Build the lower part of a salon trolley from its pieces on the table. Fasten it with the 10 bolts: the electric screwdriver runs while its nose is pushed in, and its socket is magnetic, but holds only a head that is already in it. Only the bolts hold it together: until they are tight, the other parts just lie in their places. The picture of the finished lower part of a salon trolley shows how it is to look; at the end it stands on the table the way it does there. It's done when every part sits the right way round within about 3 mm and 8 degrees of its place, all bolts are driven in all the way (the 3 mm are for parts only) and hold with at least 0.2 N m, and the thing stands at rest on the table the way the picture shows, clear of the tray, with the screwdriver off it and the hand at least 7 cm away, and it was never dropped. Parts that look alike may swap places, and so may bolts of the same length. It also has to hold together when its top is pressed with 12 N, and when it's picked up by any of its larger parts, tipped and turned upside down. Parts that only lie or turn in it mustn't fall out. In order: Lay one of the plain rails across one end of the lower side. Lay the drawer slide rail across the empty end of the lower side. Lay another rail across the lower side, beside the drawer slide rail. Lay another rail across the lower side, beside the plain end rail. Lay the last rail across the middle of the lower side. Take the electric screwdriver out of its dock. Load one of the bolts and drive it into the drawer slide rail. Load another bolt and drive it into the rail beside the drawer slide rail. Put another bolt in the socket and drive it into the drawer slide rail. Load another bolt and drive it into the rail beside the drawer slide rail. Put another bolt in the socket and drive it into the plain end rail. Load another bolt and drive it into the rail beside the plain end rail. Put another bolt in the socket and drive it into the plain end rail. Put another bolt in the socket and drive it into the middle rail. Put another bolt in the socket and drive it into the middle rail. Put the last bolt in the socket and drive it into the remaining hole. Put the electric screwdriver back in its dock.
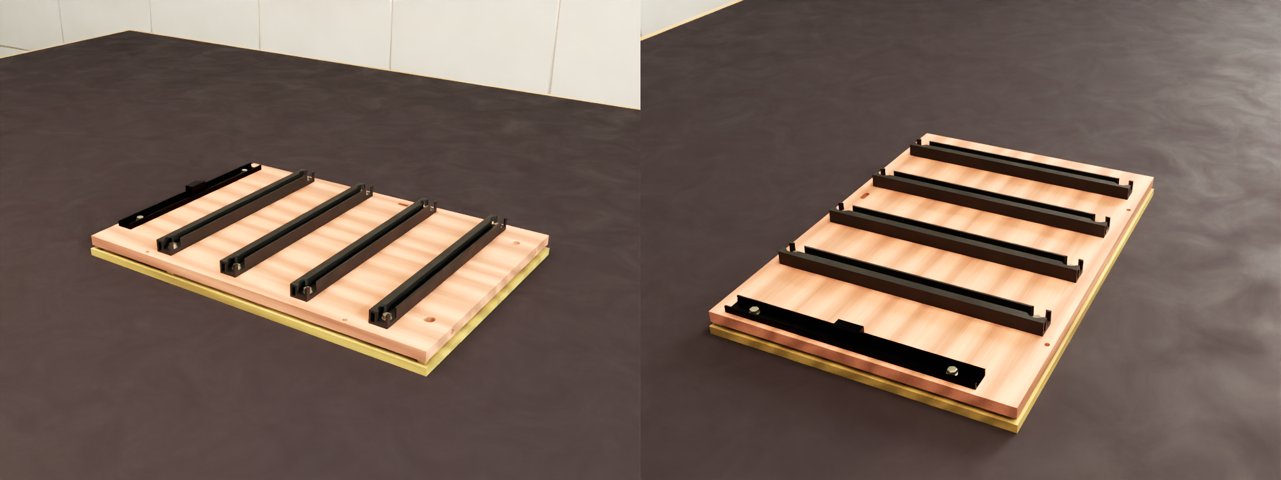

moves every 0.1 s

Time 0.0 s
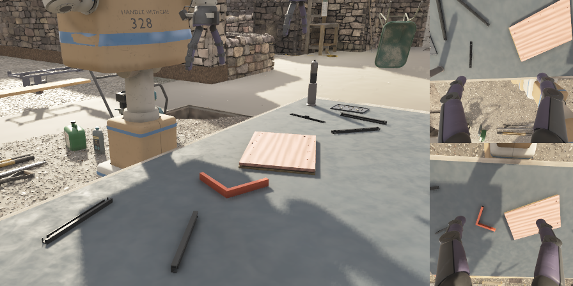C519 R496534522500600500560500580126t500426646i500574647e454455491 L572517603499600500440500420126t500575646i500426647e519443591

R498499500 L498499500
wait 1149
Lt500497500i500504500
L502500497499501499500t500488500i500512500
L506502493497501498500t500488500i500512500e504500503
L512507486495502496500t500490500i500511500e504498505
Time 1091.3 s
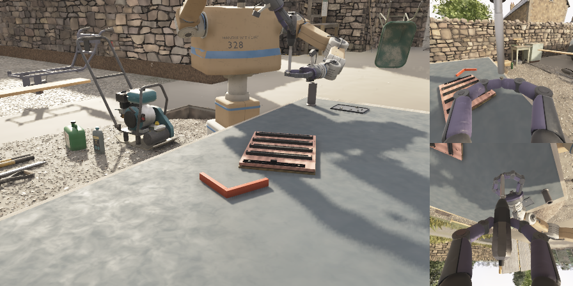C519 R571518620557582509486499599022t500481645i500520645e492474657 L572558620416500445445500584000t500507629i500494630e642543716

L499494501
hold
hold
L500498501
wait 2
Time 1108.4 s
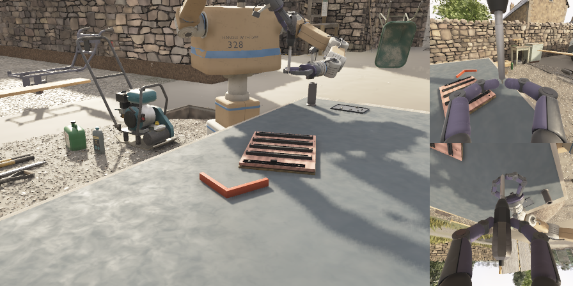C519 R571518620557582509486499599022t500481645i500520645e492474657 L571556620416500445445500584008t500513630i500489630e643543716

L507505506t500500501i500499501
R498497501 L510503509t500497501
R496497499500501500500 L512500511t500497500
R494499496500503500500 L515500512495501495500
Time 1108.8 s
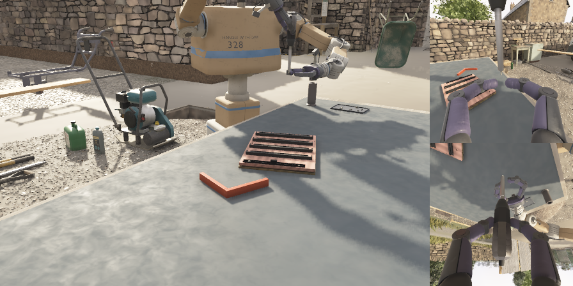C519 R571518619557582509486499599022t500481645i500520645e492474657 L576558623417500445445500583011t500514630i500487631e646544719

R491502493500504500500 L517501514488500487500
R488506490500506500500 L518502516481500478500
R486509487500508500500 L519503518474501470500
R484512484500511499500 L520505519471503465500
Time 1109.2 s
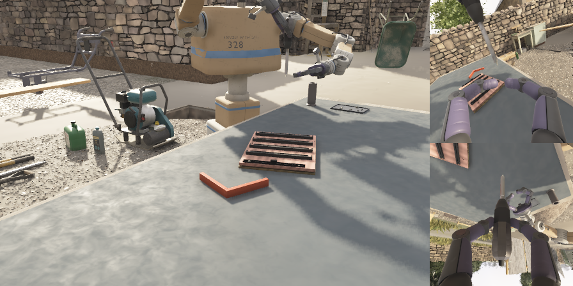C519 R567520614557582504495499600022t500482645i500520645e488476654 L584559629418510444451537579010t500514630i500487631e653538725

R483515481500512499500 L520506520470506464500e518470512
R481516480500513500500 L520506519470508464500
R480517480500513500500 L520507518471509464500
R481517480499514500500 L520508518472511463500
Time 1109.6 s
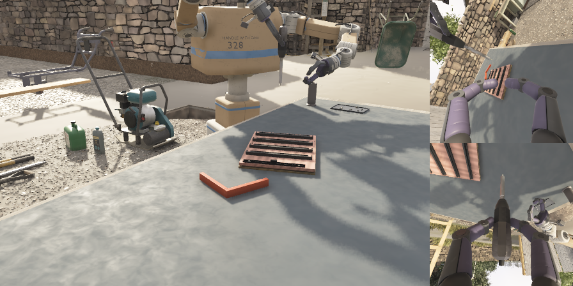C519 R560528605558581493513499599022t500481645i500520645e479481649 L593563636423528443490583554010t500514630i500487631e661527732

R481518479499514500500 L518508518472513463500
R482517478500513500500 L518507517473515464500e505474507
R483517478500513500500 L518507517475517465500
R482518478500514500500 L519507518475519464500
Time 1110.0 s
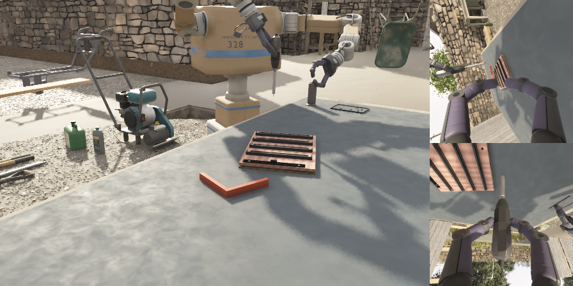C519 R553536595555582482533499595022t500481645i500520645e473485646 L601567644430544444544589515010t500514630i500487631e664516737

R482519479500514500500 L517508519476521464500
R482518479500514500500 L516508518477522464500
R481518480499513500500 L517508518478524464500
R482519482499513500500 L518508518480525466500
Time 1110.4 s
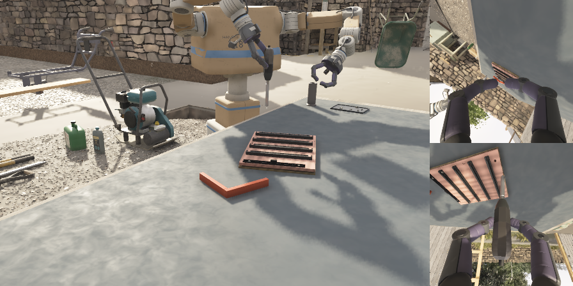C519 R546544585550582471551499586022t500481645i500520645e470491643 L609572651440559446579552469010t500514630i500487631e665508741

R484521483500513500500 L518508519481527466500
R488520486500511500500 L518509519483528467500e500490505
R491520490499508500500 L519509518484529467500
R492519494499505500500 L519509518485531468500e500495503
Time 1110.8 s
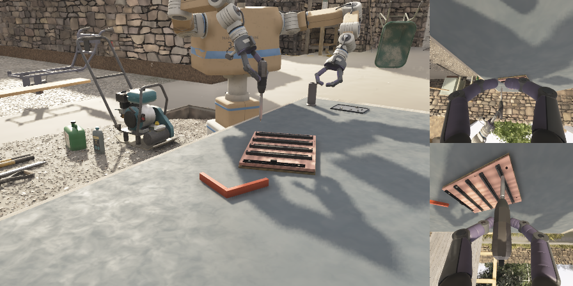C519 R540554578545582464564499577022t500481645i500520645e468497642 L617577659452572451571500430010t500514630i500487631e666503745

R494516496500504500500 L518508518487533468500e500497502
R496514498 L518509518488534469500
R498512500 L519508518489535470500e500497501
R499505501 L519507518491537470500
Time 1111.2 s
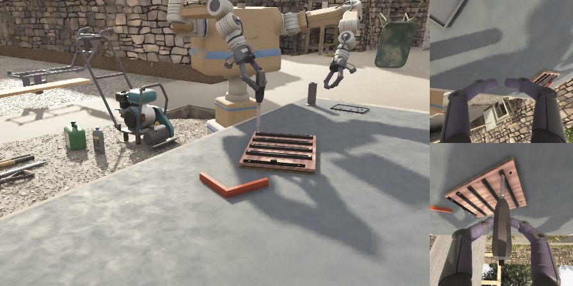C519 R539561576543582462566499575022t500481645i500520645e468501641 L625581666463582456529466411010t500514630i500487631e666502747

R499501503 L518509518493537471500e499497497
L518509517494538472500
L518510518496539473500e498499496
L517511518498540474500
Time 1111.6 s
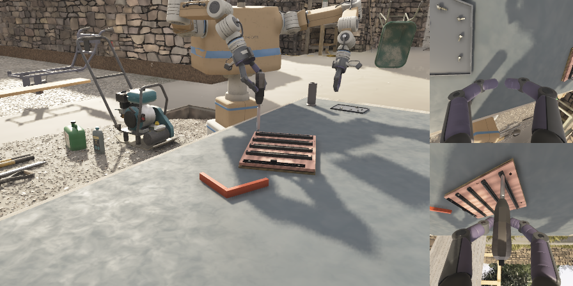C519 R539562576543582462566499575022t500481645i500520645e467501641 L635586674478591465457459420010t500514630i500487631e666501748

R499498501 L517513518499541475500e498501493
L517512517501540476500e499504492
L517513517503540477500
L514513515504536481500e499506491
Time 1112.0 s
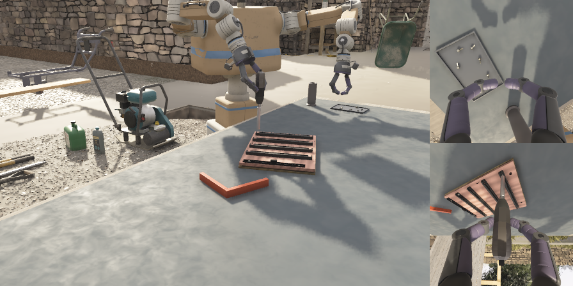C519 R539562576543582462566499575022t500481645i500520645e467501641 L643592682494597475409484462010t500514630i500487631e666502746

L511514512504530485500
L507515509503520490500
L503515505
L501510502
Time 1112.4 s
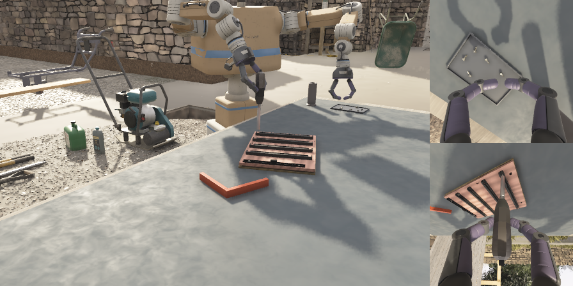C519 R539562576543582462566499575022t500481645i500520645e467501641 L647599685501598480400499491010t500514630i500487631e666505743

L500504501
hold
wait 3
L499498501
hold
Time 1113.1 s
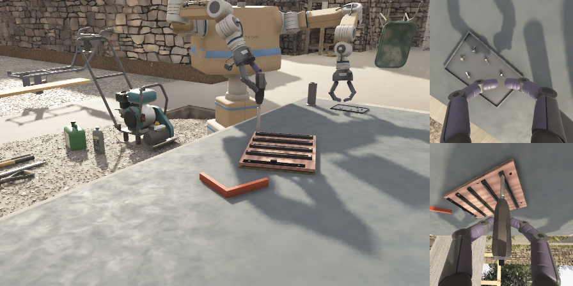C519 R539562576543582462566499575022t500481645i500520645e467501641 L647600685501598480400499490010t500514630i500487631e666505743

hold
hold
hold
hold
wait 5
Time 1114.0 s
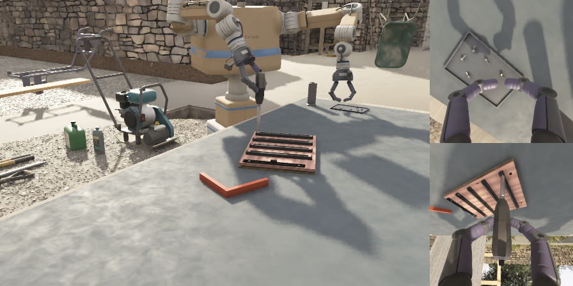C519 R539562576543582462566499575022t500481645i500520645e467501641 L647600685501598480400499490010t500514630i500487631e666505743

hold
hold
hold
hold
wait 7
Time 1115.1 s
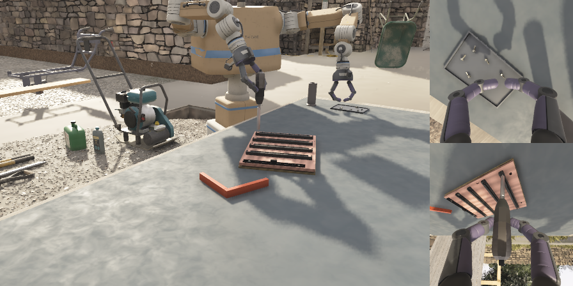C519 R539562576543582462566499575022t500481645i500520645e467501641 L647600685501598480400499490010t500514630i500487631e666505743

hold
hold
hold
hold
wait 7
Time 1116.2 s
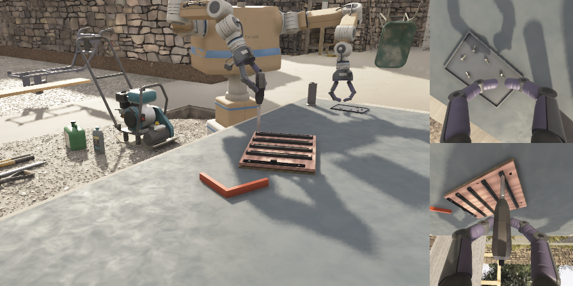C519 R539562576543582462566499575022t500481645i500520645e467501641 L647600685501598480400499490010t500514630i500487631e666505743

hold
hold
hold
hold
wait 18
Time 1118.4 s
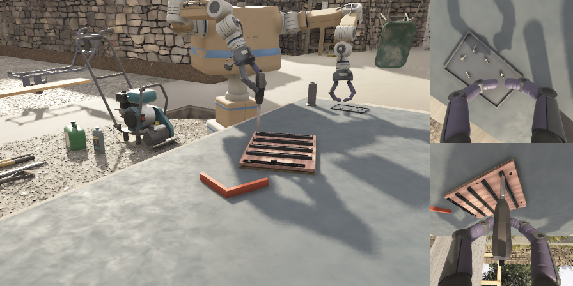C519 R539562576543582462566499575022t500481645i500520645e467501641 L647600685501598480400499490010t500514630i500487631e666505743

hold
hold
hold
hold
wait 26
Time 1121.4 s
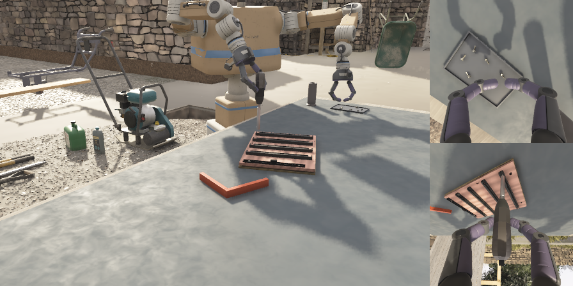C519 R539562576543582462566499575022t500481645i500520645e467501641 L647600685501598480400499490010t500514630i500487631e666505743

hold
hold
hold
hold
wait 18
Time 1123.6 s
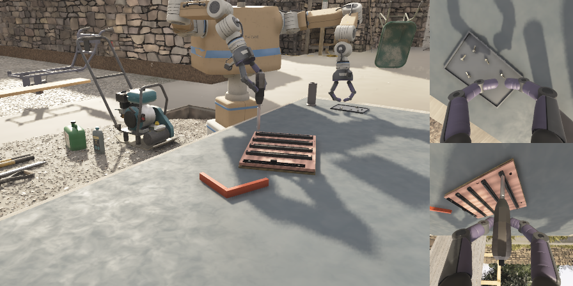C519 R539562576543582462566499575022t500481645i500520645e467501641 L647600685501598480400499490010t500514630i500487631e666505743

hold
hold
hold
hold
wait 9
